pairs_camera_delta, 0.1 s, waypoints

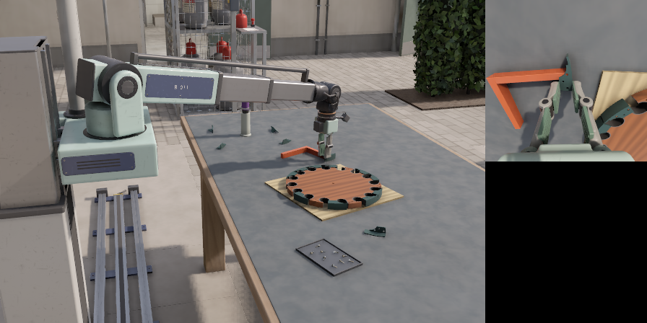R 301 -32 1973, 1 93 37, 56 30 -77, 20. Base. Camera 728, -1 -93 -37

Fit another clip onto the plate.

position x=+3 y=-12 z=-8 rotation rx=-0.4 ry=-0.1 rz=+0.2 grip=-3 | base forward=+0 left=-1 turn_left=+0.0
